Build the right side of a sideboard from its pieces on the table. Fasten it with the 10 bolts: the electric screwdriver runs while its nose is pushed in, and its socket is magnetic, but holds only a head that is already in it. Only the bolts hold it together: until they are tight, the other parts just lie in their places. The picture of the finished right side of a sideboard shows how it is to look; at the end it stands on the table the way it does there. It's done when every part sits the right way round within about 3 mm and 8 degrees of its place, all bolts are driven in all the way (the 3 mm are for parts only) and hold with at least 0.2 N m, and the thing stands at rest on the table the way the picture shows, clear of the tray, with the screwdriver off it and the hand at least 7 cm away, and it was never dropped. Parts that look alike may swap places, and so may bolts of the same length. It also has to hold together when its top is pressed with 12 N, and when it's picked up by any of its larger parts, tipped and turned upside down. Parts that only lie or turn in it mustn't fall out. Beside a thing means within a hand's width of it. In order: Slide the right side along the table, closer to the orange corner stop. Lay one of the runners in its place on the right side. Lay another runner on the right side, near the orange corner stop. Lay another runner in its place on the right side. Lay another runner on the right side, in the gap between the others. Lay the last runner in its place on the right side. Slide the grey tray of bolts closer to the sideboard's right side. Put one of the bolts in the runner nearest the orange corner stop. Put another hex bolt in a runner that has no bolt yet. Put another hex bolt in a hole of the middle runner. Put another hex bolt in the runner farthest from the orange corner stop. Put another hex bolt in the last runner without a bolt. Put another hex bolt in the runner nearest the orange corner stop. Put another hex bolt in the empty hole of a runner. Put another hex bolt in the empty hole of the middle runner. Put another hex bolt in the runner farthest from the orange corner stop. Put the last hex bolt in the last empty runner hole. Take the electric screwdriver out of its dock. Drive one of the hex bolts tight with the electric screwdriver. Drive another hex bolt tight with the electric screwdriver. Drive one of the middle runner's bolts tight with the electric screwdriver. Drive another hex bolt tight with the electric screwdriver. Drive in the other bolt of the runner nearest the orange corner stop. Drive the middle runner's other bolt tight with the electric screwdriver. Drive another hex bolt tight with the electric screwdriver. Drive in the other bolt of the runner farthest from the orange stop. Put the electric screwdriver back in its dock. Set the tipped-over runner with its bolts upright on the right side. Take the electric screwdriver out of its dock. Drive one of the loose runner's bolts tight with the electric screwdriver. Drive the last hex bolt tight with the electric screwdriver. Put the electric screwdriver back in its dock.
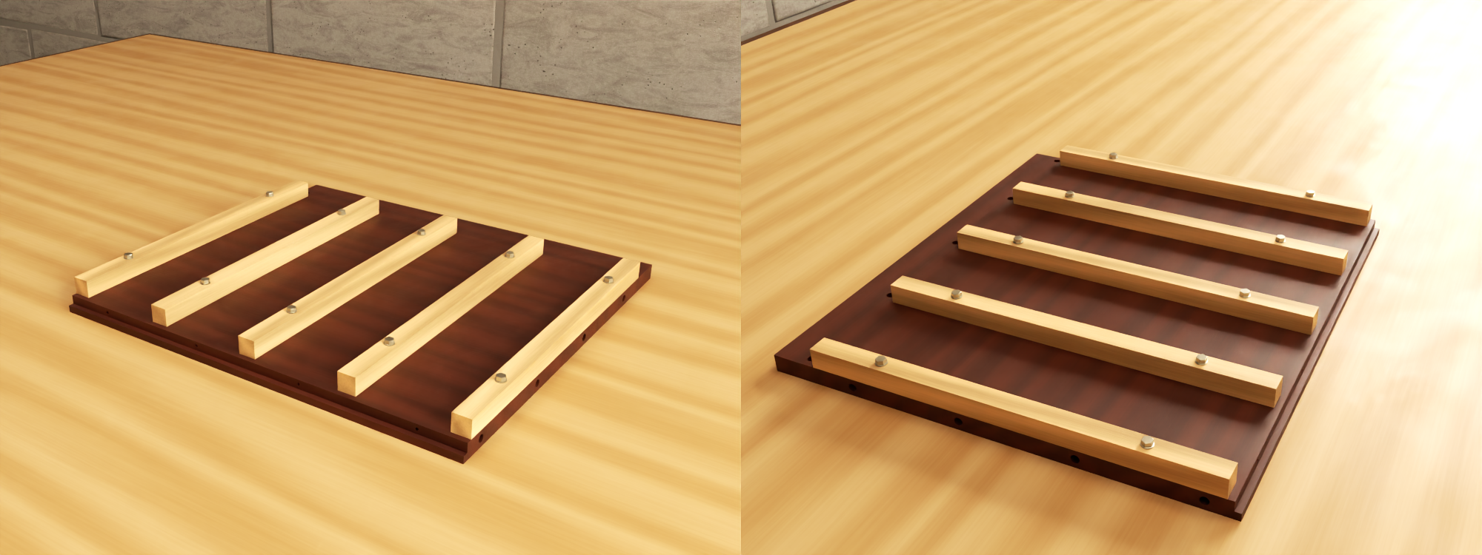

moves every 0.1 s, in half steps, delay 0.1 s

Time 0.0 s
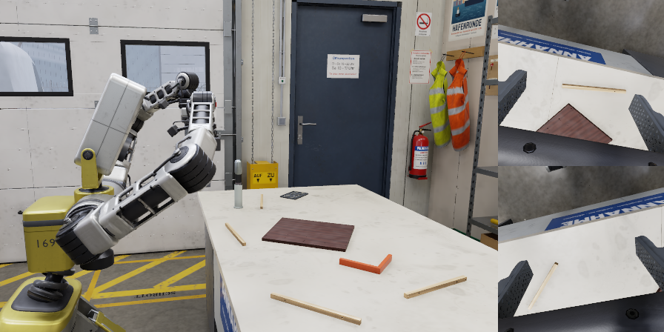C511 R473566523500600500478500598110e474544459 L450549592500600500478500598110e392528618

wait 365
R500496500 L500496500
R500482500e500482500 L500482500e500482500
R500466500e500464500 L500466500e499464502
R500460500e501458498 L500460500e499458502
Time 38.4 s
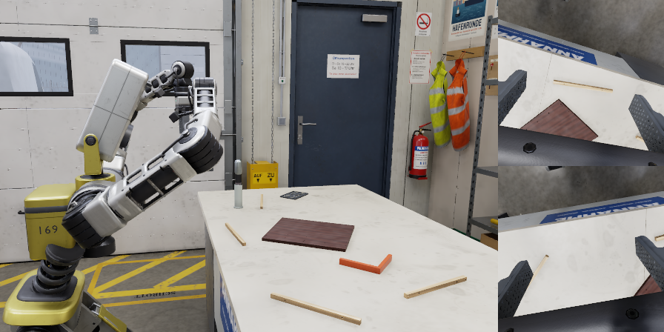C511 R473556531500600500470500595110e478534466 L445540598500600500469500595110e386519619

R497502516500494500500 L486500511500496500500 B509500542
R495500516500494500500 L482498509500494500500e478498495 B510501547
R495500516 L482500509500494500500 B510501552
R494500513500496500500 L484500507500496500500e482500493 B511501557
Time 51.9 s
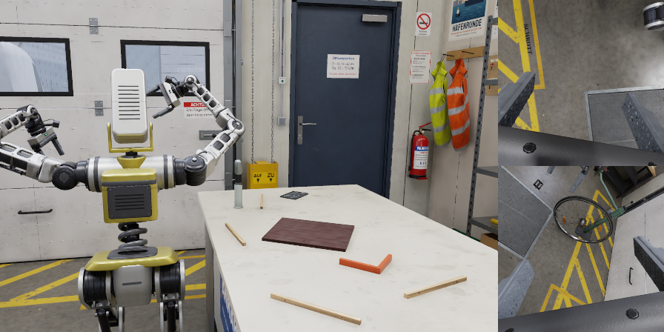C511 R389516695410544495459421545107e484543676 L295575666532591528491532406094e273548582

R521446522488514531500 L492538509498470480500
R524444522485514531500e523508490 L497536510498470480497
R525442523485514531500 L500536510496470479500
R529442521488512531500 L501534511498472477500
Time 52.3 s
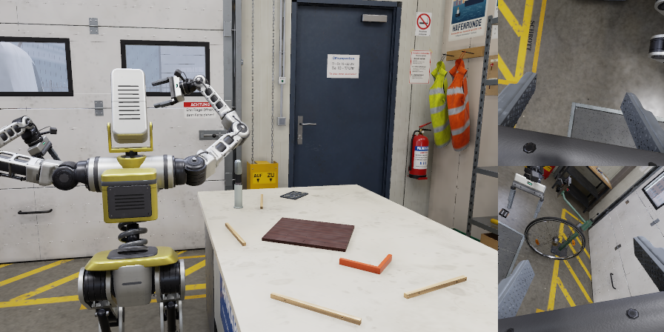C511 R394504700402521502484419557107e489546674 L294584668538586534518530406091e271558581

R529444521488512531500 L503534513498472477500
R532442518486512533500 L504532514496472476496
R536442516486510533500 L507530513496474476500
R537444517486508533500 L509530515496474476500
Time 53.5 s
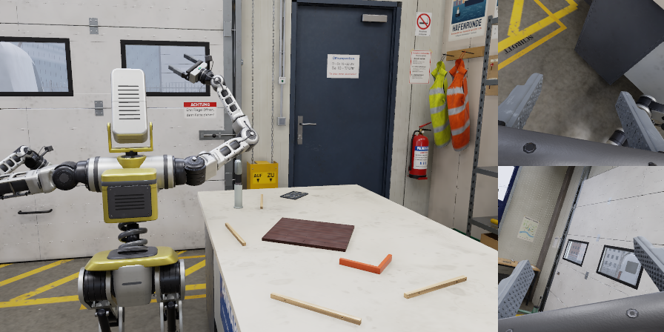C511 R420466709416451523547454576107e498551670 L301601679557562554575489434079e269587580

R550450499491496536500 L524510525494480469500e499498502
R551452498492496535496 L524510527494482469496e498498506
R551454495492494535500 L527510530491482470500
R552456493492492535500 L529506531491482470500
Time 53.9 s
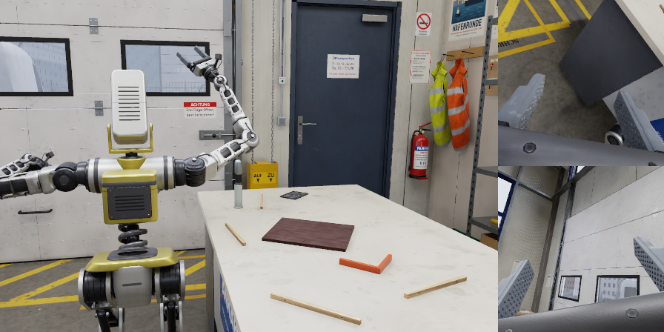C511 R432455709431432524554473580103e498553670 L307604685562552559578467447075e269587581

R553460489495492535500 L532508531491484470500
R553462486497490536500 L533506532490486468496
R552464483497488536500 L536504535490486468500
R554468482498486534500 L538504539491488467500
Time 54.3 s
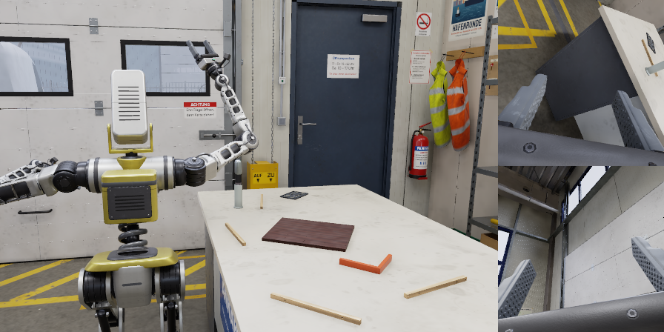C511 R443446706450416523553492585103e498555671 L314605692566541563573445460071e270594586

R555470477501486534500 L543502540491488467500
R555472477502486532500 L545500539488490467495
R554474474504484534500 L551498539488492467500
R553478473505484532500 L555498540487492469500
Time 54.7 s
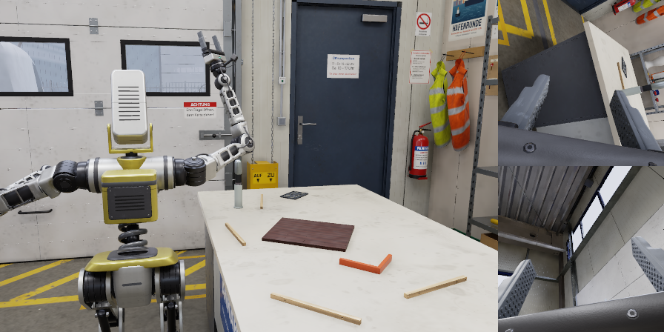C511 R456439701471406518544504590103e494558675 L324606701570530565559425471066e273603594

R553482473506484531500 L561498542485494467500
R557482471508482532500 L568494543485494467495
R557486471508480532500 L577494539487496469500
R556492469510482532500 L583494537487498471500
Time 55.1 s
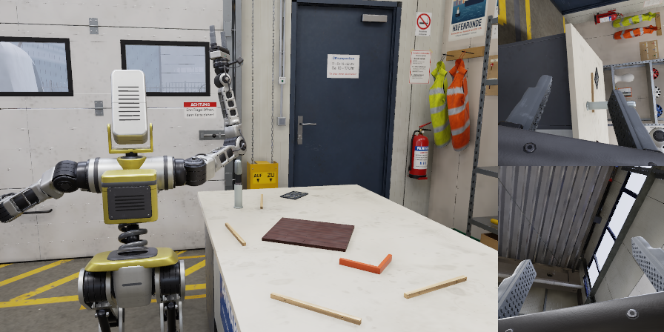C511 R468435695493401511529508595103e485561682 L339605710573519566539410483061e277610606

R556496469512482530500 L589494533486500473500
R555498470512482530500 L590494532487502474495
R556500466512482530500 L592494526488504477500
R559502465514482530500 L595494520490506481500
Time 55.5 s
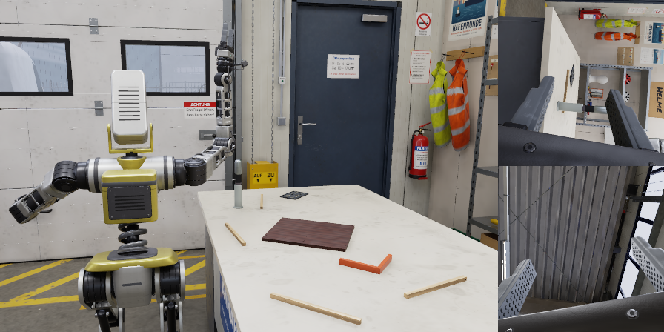C511 R480435688515401503513505599103e472561687 L359603718577511563520402493056e284616619

R559504465516482528500 L597494514490506484500
R558508470517480527500 L598496510491506485496e549514548
R559512465519482528500 L597496504493508487500
R559514465519484528500 L597496498493508489500
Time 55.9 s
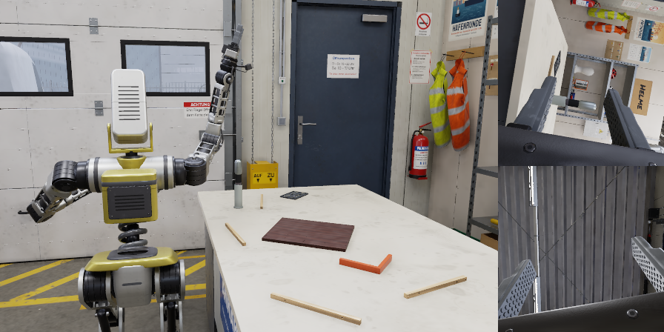C511 R494436680536407495499494600103e457557690 L381602720581505558507400499052e294618631

R558518467520484526500 L596494493495508491500
R559522468520482526500 L597494488496510492496
R559526468520484526500 L596498483497512495500
R561530467523484526500 L594500476497512495500
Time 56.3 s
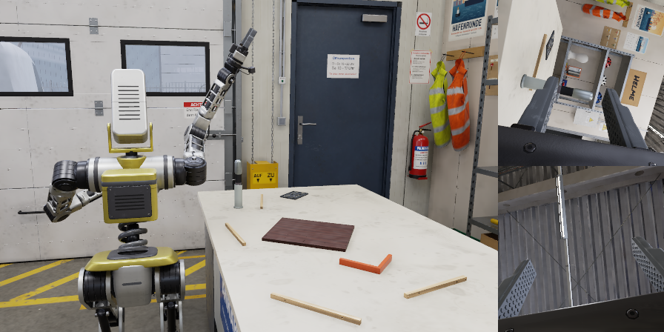C511 R507440673555417488489478597103e441549687 L403601718586502552500400503048e306621640

R561532469523486526500 L594500470498512496500
R560534471523486526500 L595502466500514497496
R560538471523486526500 L591504461501514498500
R560542471525488526500 L589506454503516500500
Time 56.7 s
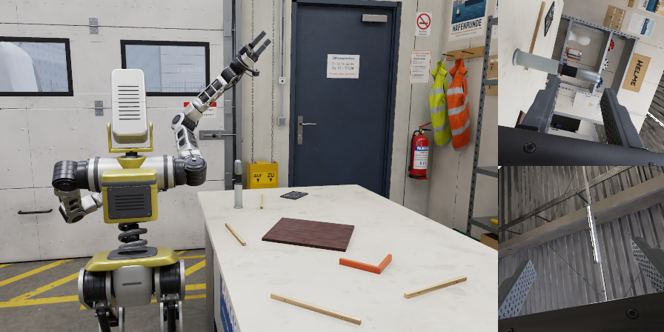C511 R520448666571432481484459590103e430537678 L424601711590500543498400504044e319623645

R560544471525490526500 L586510448502516501500e544502512
R560548474524490525500 L583514446502518501496
R559550475525490526500 L574514447504518501500
R559552475525492526500 L560514451504516501500
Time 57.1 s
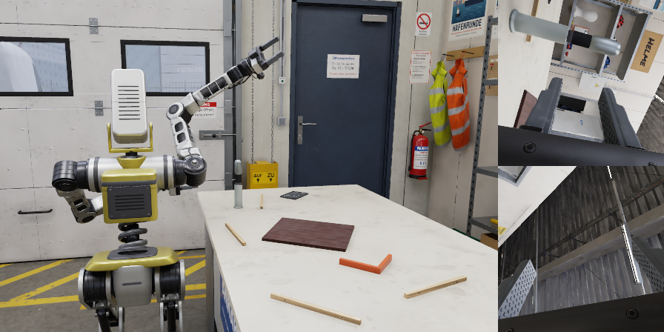C511 R534458660584451476487439579103e427526668 L443604700595499530499400502040e330624648

R556554476525492526500 L543510460503512503500
R557560477525494526497 L529508474502508501500
R555562477527494524507 L516506487
R553564479527496524500 L505502497
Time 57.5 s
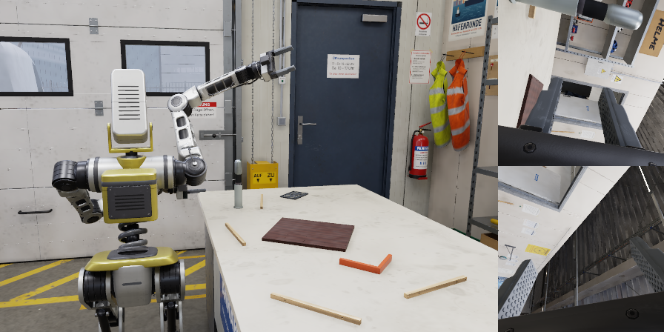C511 R546471655593474473497423564100e431517660 L451606692597500523499400500040e336625648

R550566479527498527500
R549568481525498526500
R533548485517498517500
R512520494507500508500
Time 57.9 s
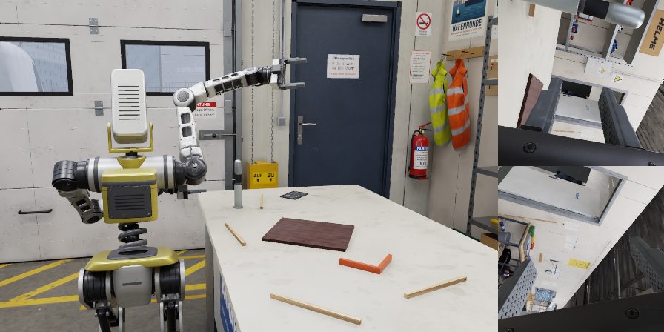C511 R557485650596497472511413548100e437512653 L452606692597500523499400500040e336625648

R500502500
hold
hold
hold
R508512496505500504500
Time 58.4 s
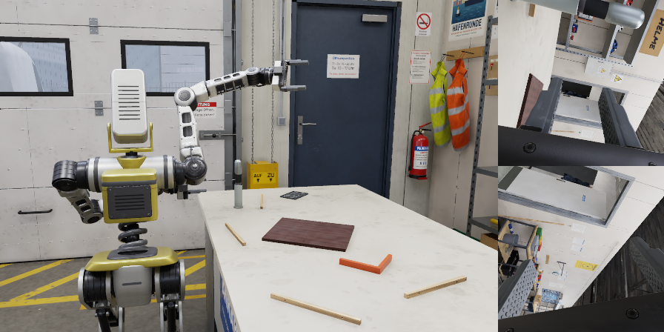C511 R558486650596499472513412547100e438511652 L452606692597500523499400501040e336625648

R526542490514500514500
R540570486522500523500
R545580485525502526500
R541582487526504529500
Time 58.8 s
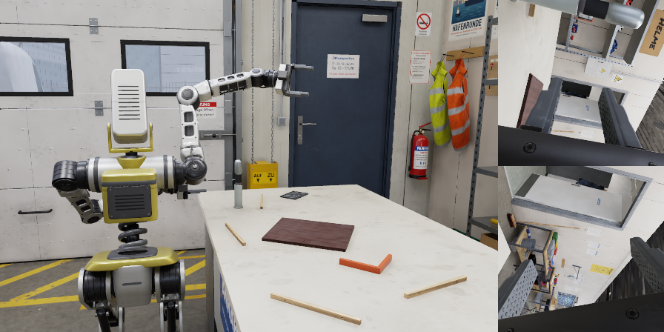C511 R563495648595511472521410538100e442509650 L452606692597500523499400500040e336625648

R540584489526504529500
R537588489524504527500
R535590492524504527500e548498492
R532590495524504527500e547506505
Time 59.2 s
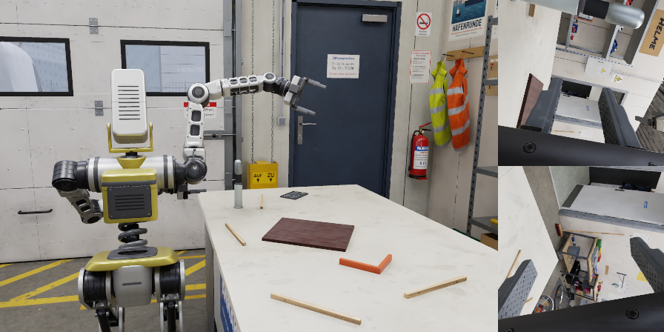C511 R572514645590536474541411519100e453506645 L452606692597500523499400500040e336625648

R531592494521506528500e550510512
R528594494520506529500e553514514
R524594499522506530500e554516510
R519596502520506529500e553518507
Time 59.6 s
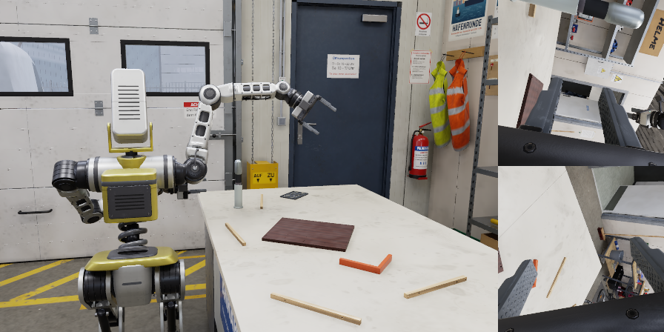C511 R579534644578559479560420502100e464508647 L452606692597500523499400500040e336625648

R515600504520506529500e552522509
R512600507520506529500e554526513
R508598512520506529500e552528512
R503598515519506531500e552530509
